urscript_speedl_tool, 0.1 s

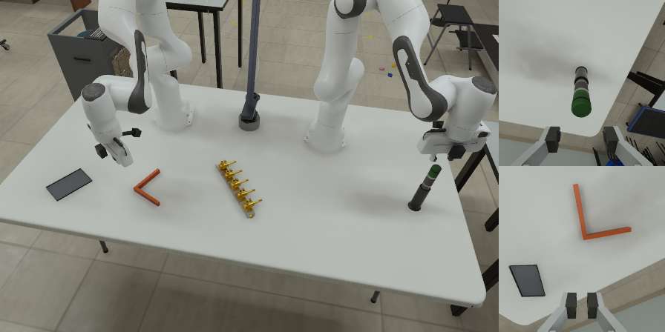R -450 884 884, 0 100 0, 70 0 -72, 12. L 655 810 834, 0 100 -1, 100 0 8, 48. Camera 1075, 1 72 70, 100 -2 0

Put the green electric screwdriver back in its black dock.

halt
